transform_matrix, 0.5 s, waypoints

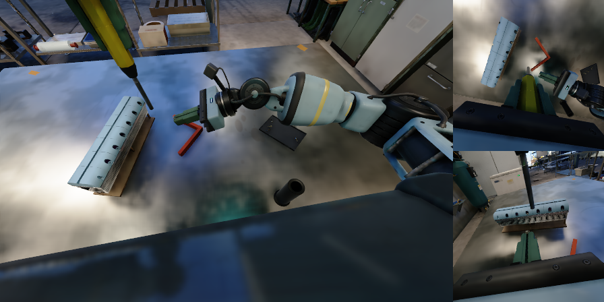R 514 67 901, 7 94 -33, 100 -8 0, 2. L 544 134 1083, -1 -1 -100, 0 -100 1, 30. Base. Camera 207 -11 1210, 51 -9 -85, -17 -99 0
right matrix: 0.024 0.997 0.073 0.514 0.331 -0.077 0.940 0.067 0.943 0.002 -0.332 0.901; gripper: 0.002
left matrix: 1.000 -0.003 -0.006 0.544 -0.003 -1.000 -0.010 0.134 -0.006 0.010 -1.000 1.083; gripper: 0.030
base: 0.000 0.000 0.000

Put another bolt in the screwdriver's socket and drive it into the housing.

right matrix: 0.002 1.000 0.006 0.523 0.224 -0.006 0.975 0.091 0.975 -0.001 -0.224 0.915; gripper: 0.000
left matrix: 1.000 -0.003 -0.006 0.544 -0.004 -1.000 -0.010 0.134 -0.006 0.010 -1.000 1.084; gripper: 0.000
